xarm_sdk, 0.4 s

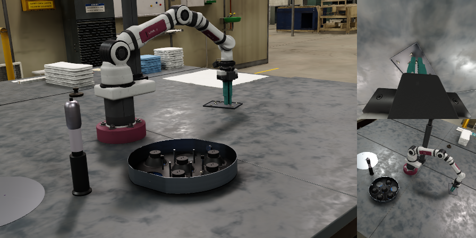R 15 534 25, 1 0 -100, -30 -95 0, 6. Camera 1169 -741 435, -73 63 -27, 66 75 -5
arm.set_servo_cartesian([14.6, 534.4, 24.9, -179.7, -0.4, -17.3])
arm.set_gripper_position(65)

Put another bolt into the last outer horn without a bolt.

arm.set_servo_cartesian([10.6, 533.4, 22.0, -179.7, -0.3, -35.7])
arm.set_gripper_position(38)
